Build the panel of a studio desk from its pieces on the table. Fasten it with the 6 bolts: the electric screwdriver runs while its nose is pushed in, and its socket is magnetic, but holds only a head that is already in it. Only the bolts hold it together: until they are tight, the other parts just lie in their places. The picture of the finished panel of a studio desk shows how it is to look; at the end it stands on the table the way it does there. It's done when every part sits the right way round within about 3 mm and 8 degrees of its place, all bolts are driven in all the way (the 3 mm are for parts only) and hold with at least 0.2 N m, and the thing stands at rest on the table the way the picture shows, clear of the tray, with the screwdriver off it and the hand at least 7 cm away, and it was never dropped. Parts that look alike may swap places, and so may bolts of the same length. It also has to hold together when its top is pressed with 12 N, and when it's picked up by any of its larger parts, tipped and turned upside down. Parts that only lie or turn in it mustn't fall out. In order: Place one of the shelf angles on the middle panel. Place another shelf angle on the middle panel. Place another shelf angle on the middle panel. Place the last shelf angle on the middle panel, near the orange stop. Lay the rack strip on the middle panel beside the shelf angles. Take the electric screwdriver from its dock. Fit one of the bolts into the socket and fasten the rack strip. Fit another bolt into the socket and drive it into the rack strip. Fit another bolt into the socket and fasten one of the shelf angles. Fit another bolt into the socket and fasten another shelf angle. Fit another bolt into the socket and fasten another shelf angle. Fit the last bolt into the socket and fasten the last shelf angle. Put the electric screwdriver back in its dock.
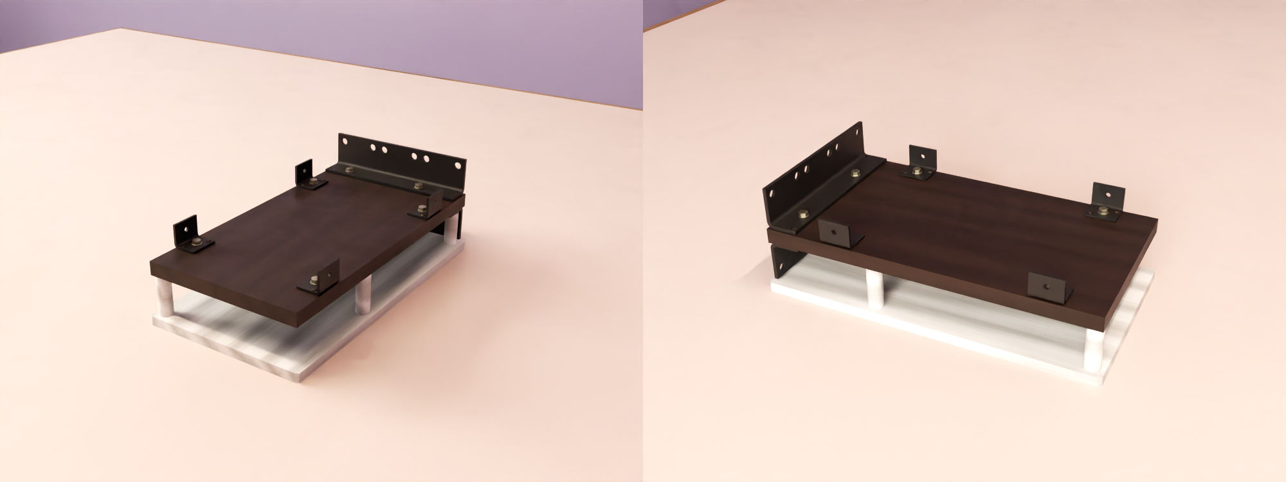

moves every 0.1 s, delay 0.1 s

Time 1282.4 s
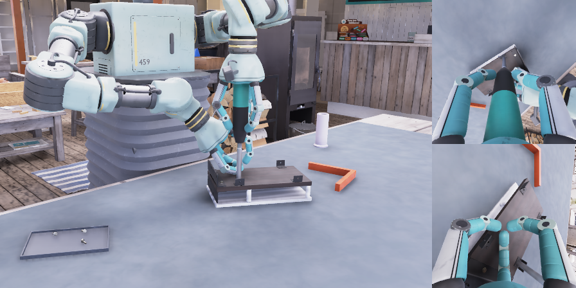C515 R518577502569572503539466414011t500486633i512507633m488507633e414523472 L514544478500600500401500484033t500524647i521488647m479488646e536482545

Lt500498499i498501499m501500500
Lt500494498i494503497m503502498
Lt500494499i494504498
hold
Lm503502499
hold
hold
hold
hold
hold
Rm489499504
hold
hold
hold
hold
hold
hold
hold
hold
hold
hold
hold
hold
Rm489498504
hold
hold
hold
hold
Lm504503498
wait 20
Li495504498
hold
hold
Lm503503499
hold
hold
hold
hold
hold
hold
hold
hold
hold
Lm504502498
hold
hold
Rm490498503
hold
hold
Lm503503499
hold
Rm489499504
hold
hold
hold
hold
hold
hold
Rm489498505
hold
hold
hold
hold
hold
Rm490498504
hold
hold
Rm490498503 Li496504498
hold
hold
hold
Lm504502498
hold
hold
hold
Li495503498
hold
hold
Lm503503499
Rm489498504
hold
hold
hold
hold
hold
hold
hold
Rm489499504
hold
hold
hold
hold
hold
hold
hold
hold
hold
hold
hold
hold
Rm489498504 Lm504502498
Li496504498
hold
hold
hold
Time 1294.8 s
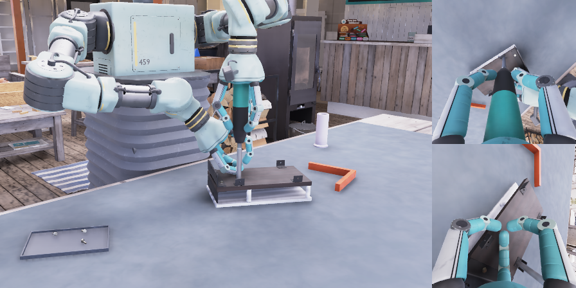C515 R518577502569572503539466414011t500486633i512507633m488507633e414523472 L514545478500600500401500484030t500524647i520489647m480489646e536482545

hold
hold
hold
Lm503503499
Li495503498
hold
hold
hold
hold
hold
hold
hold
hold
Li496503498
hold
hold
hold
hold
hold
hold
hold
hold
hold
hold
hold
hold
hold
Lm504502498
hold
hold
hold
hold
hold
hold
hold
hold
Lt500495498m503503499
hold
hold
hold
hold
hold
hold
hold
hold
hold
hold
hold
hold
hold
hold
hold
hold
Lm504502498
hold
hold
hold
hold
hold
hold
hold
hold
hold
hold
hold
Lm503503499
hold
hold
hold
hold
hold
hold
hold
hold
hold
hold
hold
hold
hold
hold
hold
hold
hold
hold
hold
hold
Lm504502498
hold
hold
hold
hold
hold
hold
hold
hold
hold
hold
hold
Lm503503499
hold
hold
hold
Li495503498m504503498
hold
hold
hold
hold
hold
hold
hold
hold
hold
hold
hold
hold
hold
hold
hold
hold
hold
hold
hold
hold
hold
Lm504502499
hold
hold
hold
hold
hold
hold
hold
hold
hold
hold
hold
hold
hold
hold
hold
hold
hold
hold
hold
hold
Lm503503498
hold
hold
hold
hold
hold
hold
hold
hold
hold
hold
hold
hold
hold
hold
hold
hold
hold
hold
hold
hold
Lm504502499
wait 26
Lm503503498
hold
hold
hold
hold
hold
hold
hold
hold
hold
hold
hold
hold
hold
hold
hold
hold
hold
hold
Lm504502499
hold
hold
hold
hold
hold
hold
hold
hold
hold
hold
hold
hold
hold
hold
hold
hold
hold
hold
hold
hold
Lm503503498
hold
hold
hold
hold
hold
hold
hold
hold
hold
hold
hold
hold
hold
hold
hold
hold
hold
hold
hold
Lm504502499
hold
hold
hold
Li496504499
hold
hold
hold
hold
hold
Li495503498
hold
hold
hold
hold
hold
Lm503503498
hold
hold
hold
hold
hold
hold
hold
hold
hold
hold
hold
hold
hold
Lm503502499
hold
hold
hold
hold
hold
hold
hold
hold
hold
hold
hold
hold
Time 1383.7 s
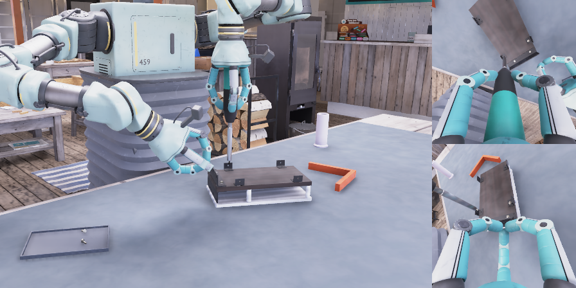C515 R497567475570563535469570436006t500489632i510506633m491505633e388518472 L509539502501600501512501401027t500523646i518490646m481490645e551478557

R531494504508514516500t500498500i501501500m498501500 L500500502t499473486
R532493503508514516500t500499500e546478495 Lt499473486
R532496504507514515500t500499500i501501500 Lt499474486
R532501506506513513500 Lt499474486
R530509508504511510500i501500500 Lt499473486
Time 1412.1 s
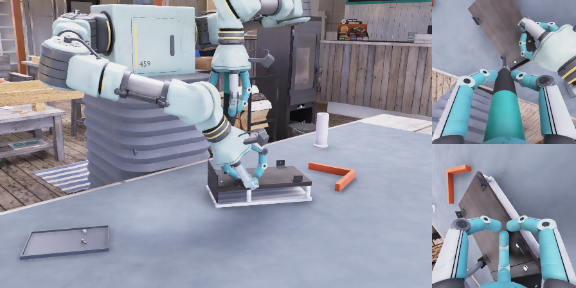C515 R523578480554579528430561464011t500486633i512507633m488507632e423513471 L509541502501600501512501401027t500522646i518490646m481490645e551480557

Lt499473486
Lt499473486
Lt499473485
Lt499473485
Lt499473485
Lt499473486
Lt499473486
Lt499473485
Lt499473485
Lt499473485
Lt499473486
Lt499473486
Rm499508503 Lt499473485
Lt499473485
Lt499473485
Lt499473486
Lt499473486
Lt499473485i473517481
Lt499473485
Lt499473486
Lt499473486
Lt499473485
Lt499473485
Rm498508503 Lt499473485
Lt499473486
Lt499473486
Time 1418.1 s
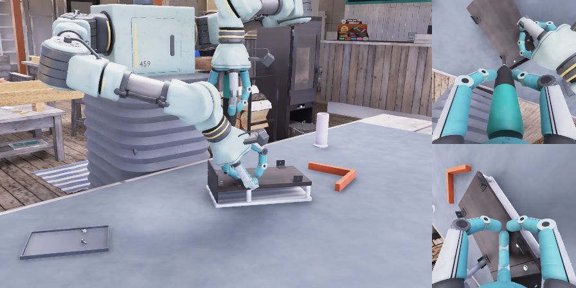C515 R523578480554579528430561464011t500486633i512507633m488507633e423513471 L509540502500600499512499401030t500524646i519489646m480489646e552480557

Lt500478489m527515483
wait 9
Li474515483
L500499501
L500501500
L500503500
L500504501
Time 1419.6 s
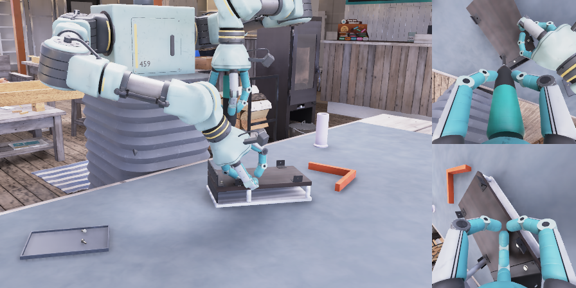C515 R523578480554579528430561463011t500486633i512507633m488507633e423513471 L509541502500600499512499401028t500523645i518490645m481489645e552480557

L500504501
hold
L500502501501501500500
hold
hold
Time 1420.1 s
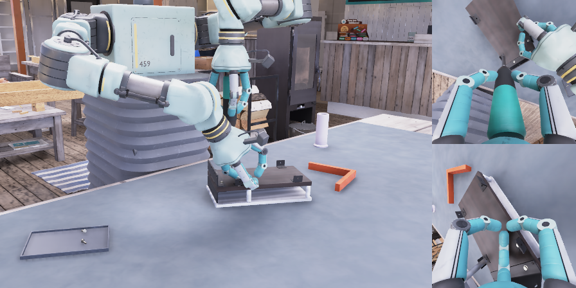C515 R523578480554579527430561463011t500486633i512507633m488507633e423513471 L509541502500600499512499401027t500523645i518490645m481489645e552481557

hold
L499502502
hold
L499502501500501500500
Lm526516483
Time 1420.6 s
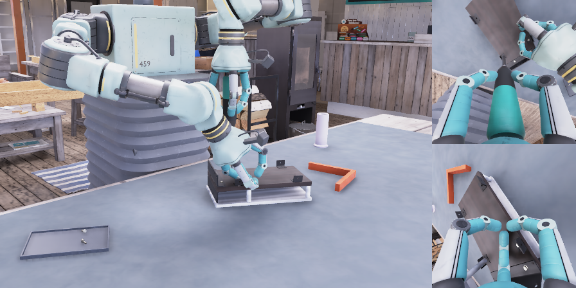C515 R523578480554579528430561463011t500486633i512507633m488507633e423513471 L509541502500600500511500401027t500523645i518490645m481489645e552481557

hold
Li475515484
hold
hold
L500503502
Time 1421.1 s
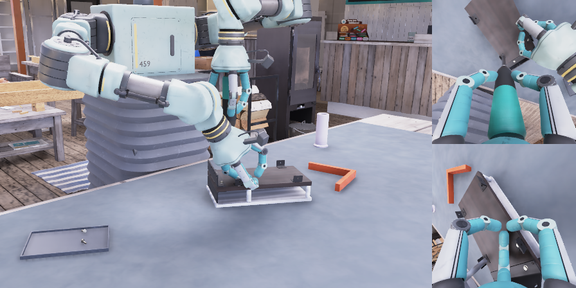C515 R523578480554579528430561463011t500486633i512507633m488507633e423513471 L508541502500600499510499401027t500523645i518489645m481490645e552481557

L500503502500501500500m526515483
hold
L500502501i475516484
hold
hold
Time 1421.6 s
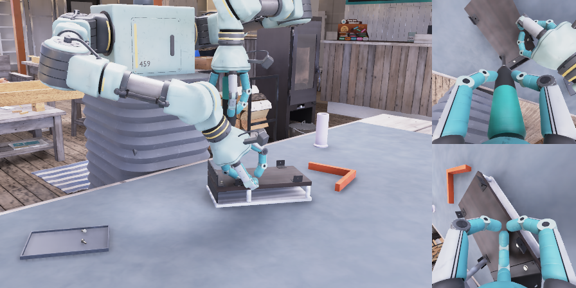C515 R523578480554579527430561463011t500486633i512507633m488507633e423513471 L508541502500600499510499400027t500523645i518490645m481490645e552481557

hold
hold
L500503501500501500500
hold
hold
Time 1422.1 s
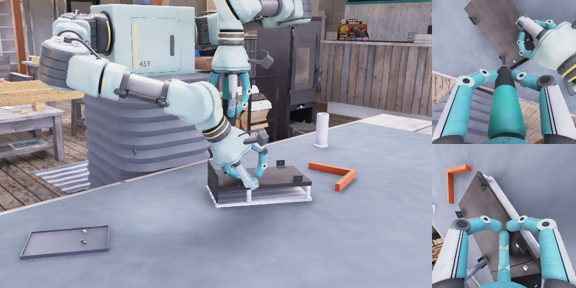C515 R523578480554579528430561463011t500486633i512507633m488507633e423513471 L508542502500600499509499400027t500523645i518490645m481490645e552481557

hold
hold
L500502502501501500500
hold
L500503501
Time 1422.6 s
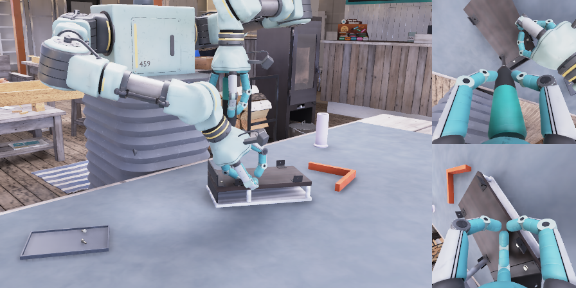C515 R523578480554579528430561463011t500486633i512507633m488507633e423513471 L509542502500600499509499400027t500523645i518490645m481490645e552481557

hold
hold
hold
L500503502500501500500
hold
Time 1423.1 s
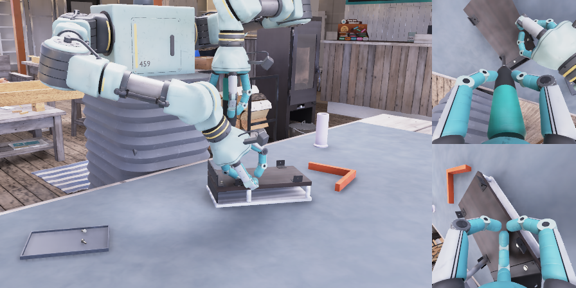C515 R523578480554579528430561463011t500486633i512507633m488507633e423513471 L509542502500600500508500400027t500523645i518490645m481490645e552481557

hold
hold
hold
hold
L499502501500501500500i483518487m528509484
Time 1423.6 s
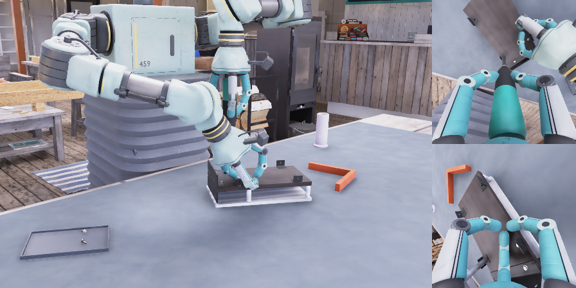C515 R523578480554579527430561463011t500486633i512507633m488507633e423513471 L509542502500600499507499400023t500521645i513488644m480494644e552481557

R500499501500500500500 L500499501500500500500i491523489m535504482
Lt499483491i491527488m536500482
Rm498507502 Lt499483491i492528488m536499482
Lt499482491i480522485m527506485
Rm499504501 Lt499482491i473514484m519510487
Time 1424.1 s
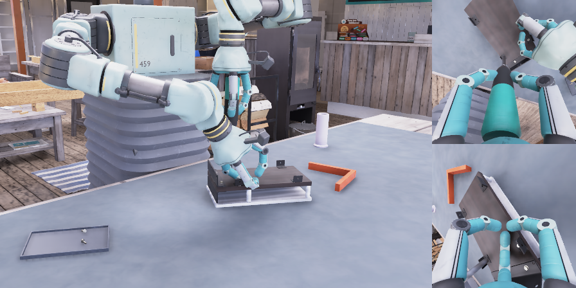C515 R523578480554579528429561464012t500486633i512507633m488509633e423513471 L509542502500600500508500400023t500520644i522493645m487490643e552481557

Li466509483m514514489
Rm499503501 Li466507483m513514489
Lm514514489
Rm499502501 Li468512482
R498502501 L499500501t500487495i476509489m513510492
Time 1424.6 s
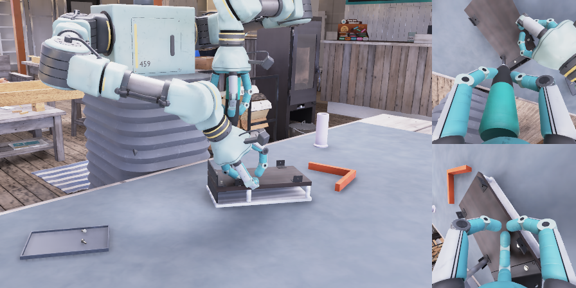C515 R523578480554579528429561464012t500486633i512507633m488510633e423513471 L509542502500600500508500400024t500520644i522492645m487490643e552481557

R499505501m499501501 L497499501t500492497i482507493m509506496
R499506501 L496498501t500494498i486505495m506503497
R499506501m500502501 Lt500496498i489503496m504501498
Lt500498499i494502498m503501499
Lt500499500i500501500m501501500
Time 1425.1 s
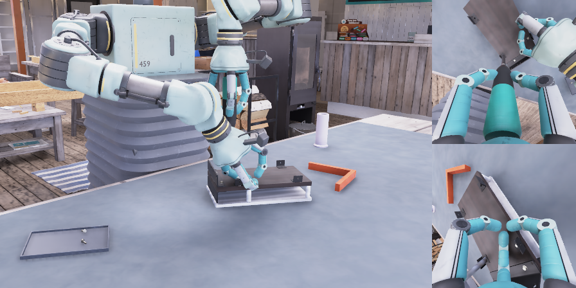C515 R523578480554579528429561464011t500486633i512507633m487506632e423513471 L508541502500600500508500400025t500521645i520490646m484491645e552481557

Lt500501500i502500500m500500499
Lt500502500i502499500m499499500
Rm500505502 Lt500503500i503499500m498498500
hold
Lm499499500
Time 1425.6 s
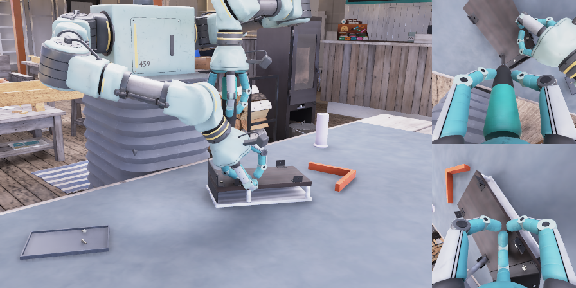C515 R522578480554579528429561464011t500486633i512507633m488506632e423513471 L508542502500600500508500400030t500523646i523489646m482490645e552481557

Rm501506502 Lt500501500i501499500m497499500
L501499501t500501500i500498500m497498501
L502499501t500501500
L503500501i497499500m500500501
L504501501t500498500i495501499m503502500
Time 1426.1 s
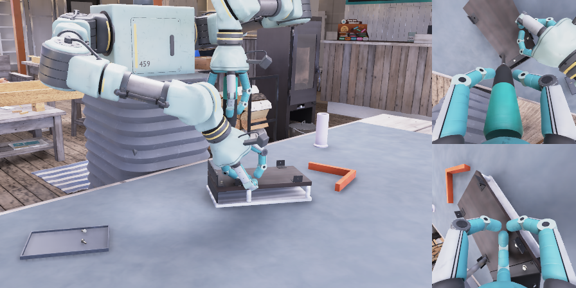C515 R523578480554580528429561464011t500486633i512507633m488506632e423513471 L508542502500600500508500400036t500526646i524488646m479488645e552481557

L503503501m503502499
Rm501506503 L502504501
Rm501507503 L501507501
L500508501t500501500i501500500m499499500
L500507500t500502500i502499500m496498501
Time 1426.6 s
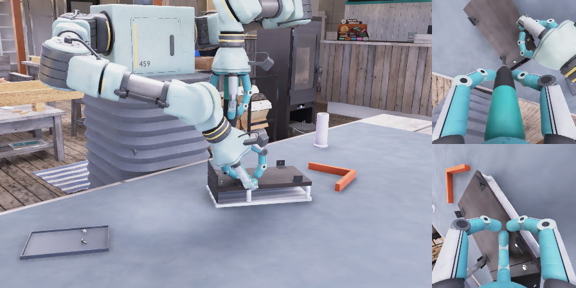C515 R522578480554580528429561464011t500486633i512507633m488506633e423513471 L509543502500600499508499400032t500525646i521488646m480489645e552482557

L500504500t500503501i503498501
Lm496498501
Lm498499501
Rm500507502 Lt500495500i496502500m503502500
Lm504502500
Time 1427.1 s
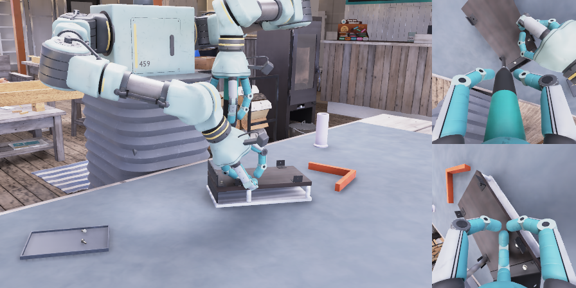C515 R523578480554579528429561464011t500486633i512507633m488506633e423513471 L509545502500600499508499400039t500528647i524486647m476486646e552483557

Lt500494500i496503500m504502500
Lt500499500i500501500m504502500
Lm504502500
Lt500496499i496502499m503502499
Lt500494498i494503498m503502498
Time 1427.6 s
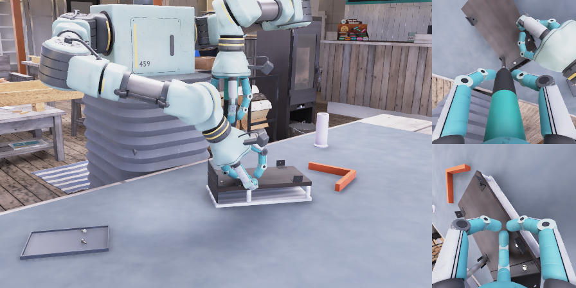C515 R523578480554579528429561464011t500486633i512507633m488506633e423513471 L509545501500600499508499400032t500524647i522488647m480488647e552483557

Rm500507502
hold
hold
Rm501508502
hold
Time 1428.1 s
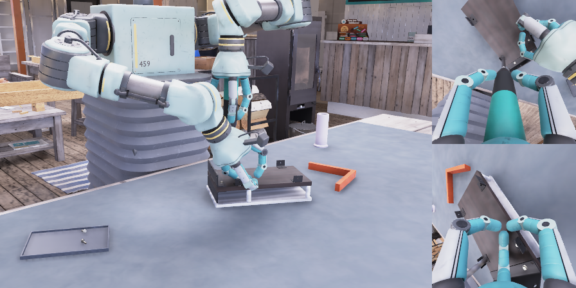C515 R523578480554579528429561464011t500486633i512507633m488507633e423513471 L509545501500600499508499400031t500523647i520488647m480488646e552483557

hold
hold
hold
Li496503498
hold
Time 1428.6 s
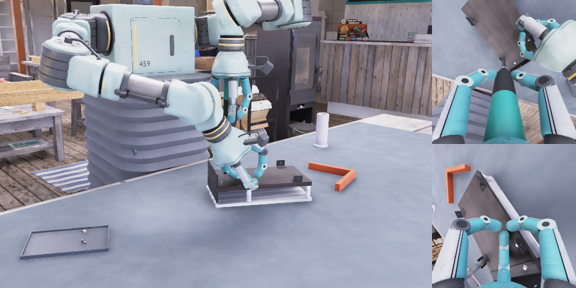C515 R523578480554579528429561464011t500486633i512507633m488507633e423513471 L509545501500600499508499400031t500523647i520488647m480488646e552483557

hold
hold
hold
hold
Rm500507502
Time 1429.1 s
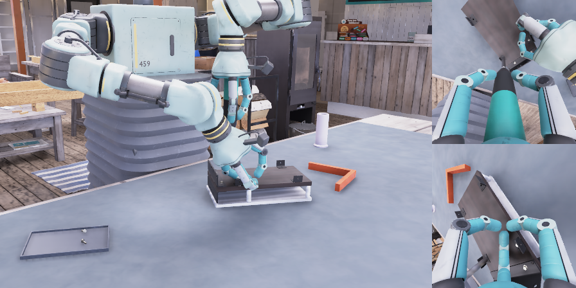C515 R523578480554579528429561464011t500486633i512507633m488507633e423513472 L509545501500600499508499400031t500523647i520488647m480488646e552483557

hold
hold
hold
hold
hold
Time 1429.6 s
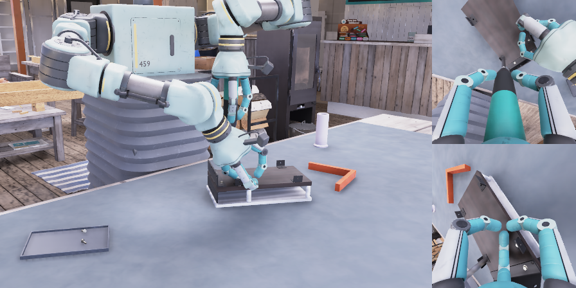C515 R523578480554579528429561464011t500486633i512507633m488507633e423513472 L509545501500600499508499400031t500523647i520488647m480488646e552483557

hold
hold
hold
hold
hold
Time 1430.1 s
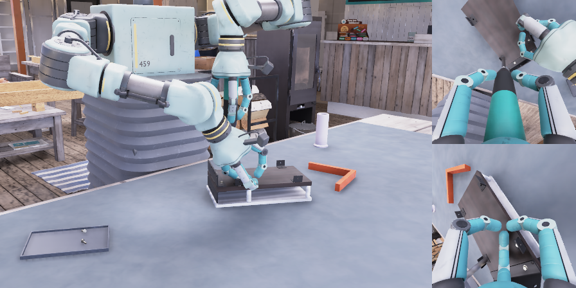C515 R523578480554579528429561464011t500486633i512507633m488507633e423513472 L509545501500600499508499400031t500523647i521488647m480488646e552483557

hold
hold
hold
hold
hold
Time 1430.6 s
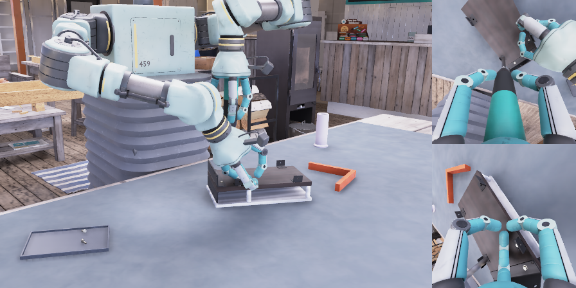C515 R523578480554579528429561464011t500486633i512507633m488507633e423513472 L509545501500600499508499400031t500523647i521488647m480488646e552483557

hold
hold
hold
Lm503502499
hold
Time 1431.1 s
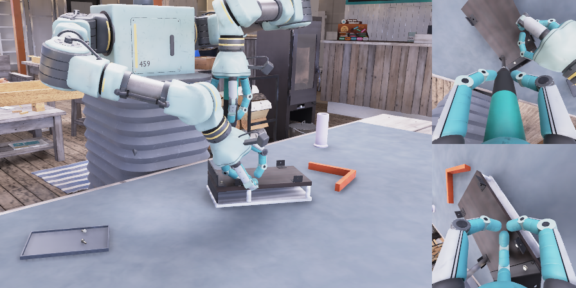C515 R523578480554579528429561464011t500486633i512507633m488507632e423513472 L509545501500600499508499400029t500522647i520489646m481489646e552483557

hold
hold
hold
hold
hold
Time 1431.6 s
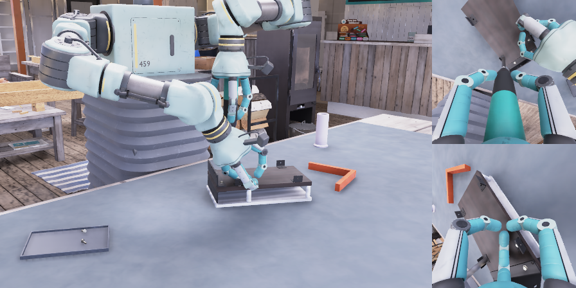C515 R523578480554579528429561464011t500486633i512507633m488507632e423513472 L509545501500600499508499400029t500522647i520489646m481489646e552483557

hold
hold
hold
hold
hold
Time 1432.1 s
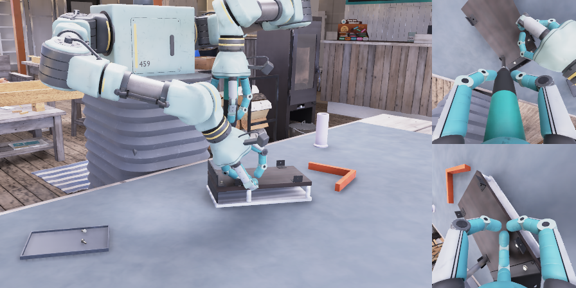C515 R523578480554579528429561464011t500486633i512507633m488507632e423513472 L509545501500600499508499400029t500522647i520489646m481489646e552483557

Rm499507503
hold
hold
hold
Li496502499
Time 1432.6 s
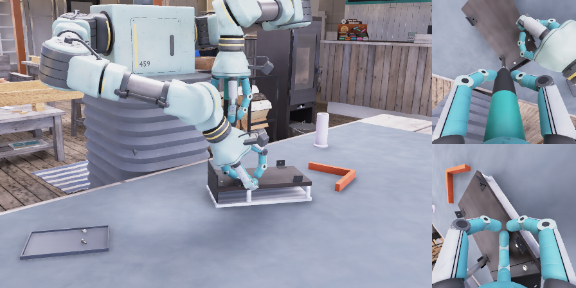C515 R523578480554579528429561464011t500486633i512507633m488507632e423513472 L509545501500600499508499400029t500522647i520489646m481489646e552483557

hold
hold
Lm504501499
hold
hold
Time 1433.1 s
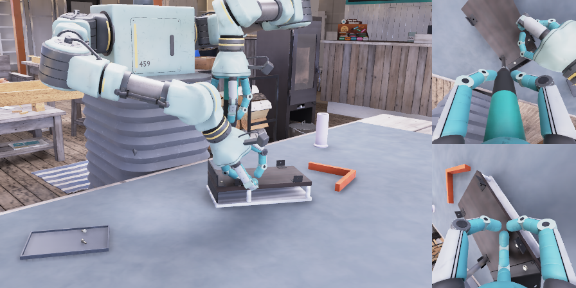C515 R523578480554579528429561464011t500486633i512507633m488507632e423513471 L509545501500600499508499400029t500522647i520489646m481489646e552483557

hold
hold
hold
hold
Lm503502499
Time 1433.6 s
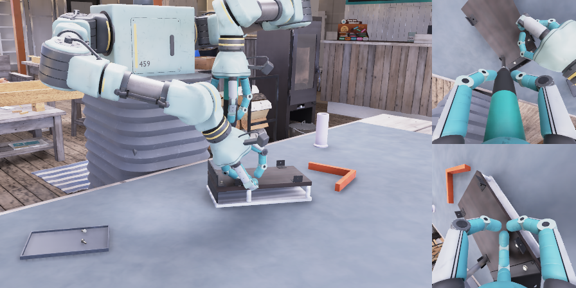C515 R523578480554579528429561464011t500486633i512507633m488507632e423513471 L509545501500600499508499400028t500522647i520489646m481489646e552483557

Li496501499
Rm499507504
hold
Lt500497499
hold
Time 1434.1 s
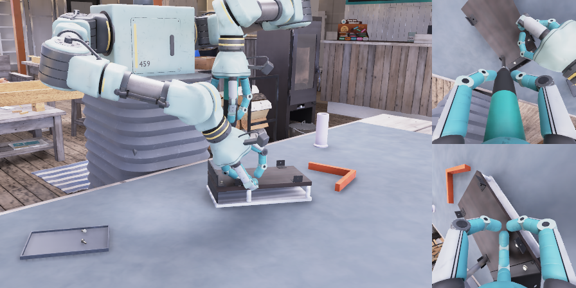C515 R523578480554579528429561464011t500486633i512507633m488507633e423513471 L509545501500600499508499400029t500522647i520488646m481489646e552483557

Li497502499
hold
Rm498507503
hold
hold
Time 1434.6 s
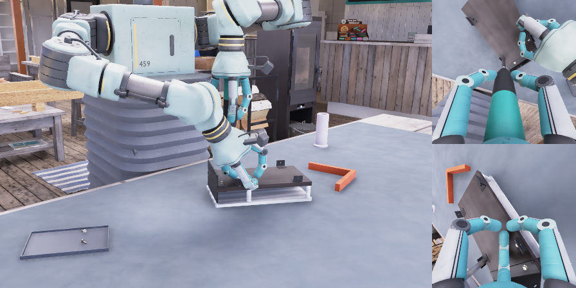C515 R523578480554579528429561464011t500486633i512507633m488507633e423513471 L509545501500600499508499400029t500522647i520489646m481489646e552483557

hold
hold
hold
hold
hold
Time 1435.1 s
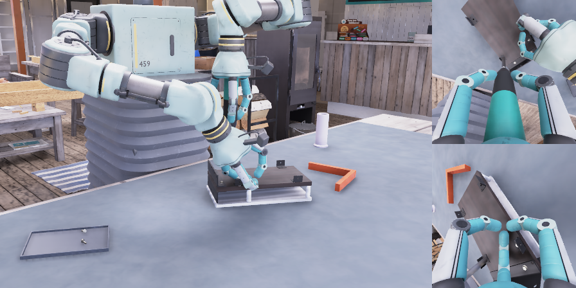C515 R523578480554579528429561464011t500486633i512507633m488507633e423513471 L509545501500600499508499400029t500522647i520489646m481489646e552483557

Lm504501498
hold
hold
hold
hold
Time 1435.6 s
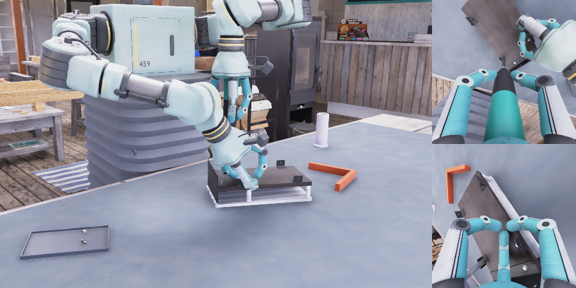C515 R523578480554579528429561464011t500486633i512507633m488507633e423513471 L509545501500600499508499400029t500522647i520489646m481489646e552483557

hold
hold
hold
hold
hold
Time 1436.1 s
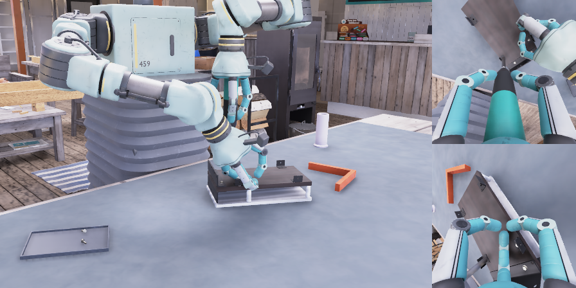C515 R523578480554579528429561464011t500486633i512507633m488507633e423513471 L509545501500600499508499400029t500522647i520489646m481489646e552483557

Li496501499m503502499
hold
hold
Lm504502499
hold
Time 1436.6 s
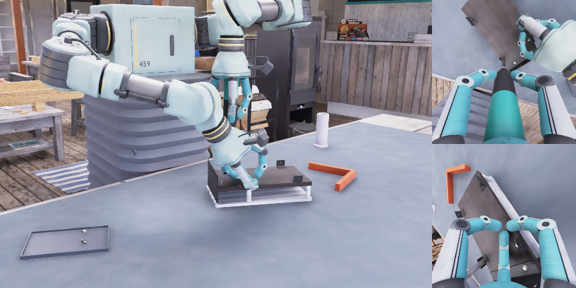C515 R523578480554579528429561464011t500486633i512507633m488507633e423513471 L509545501500600499508499400029t500522647i519488646m481489646e552483557

hold
hold
hold
hold
Lt500496499i496503499m503502499
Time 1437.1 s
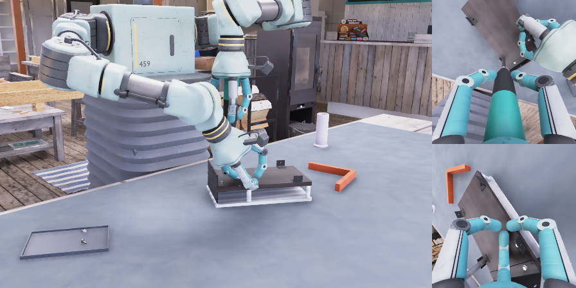C515 R523578480554579528429561464011t500486633i512507633m488507633e423513471 L509545501500600499508499400029t500522647i520488647m481489646e552483557

hold
Li496503498
hold
hold
hold
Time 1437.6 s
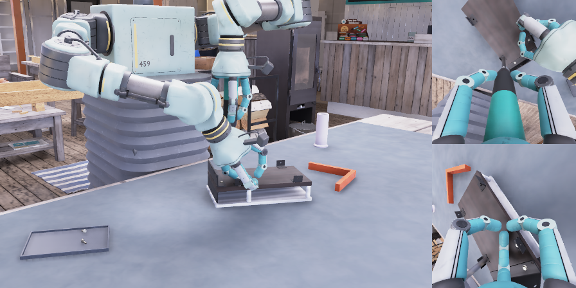C515 R523578480554579528429561464011t500486633i512507633m488507633e423513471 L509545501500600499508499400028t500522647i519489646m481489646e552483557

hold
hold
Lm503501499
Li496502499
hold
hold
hold
Li496502498
hold
hold
Rm498507504
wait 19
Rm498507503
hold
hold
hold
hold
hold
Li496501499
hold
hold
hold
hold
Rm498508504
Li496502499
hold
hold
hold
hold
hold
hold
hold
hold
hold
hold
hold
hold
hold
hold
hold
hold
Rm499508504 Li496502498
hold
hold
hold
hold
hold
hold
hold
hold
Rm498508503
hold
hold
hold
hold
hold
hold
hold
hold
hold
hold
hold
hold
hold
hold
hold
hold
hold
Li497502499
hold
Lm504501499
hold
hold
Rm499507504
hold
hold
hold
hold
hold
hold
hold
Li496501499
Rm498508503
hold
Lt500496498
hold
hold
hold
hold
hold
hold
hold
Lm503502499
hold
Lt500497499
hold
hold
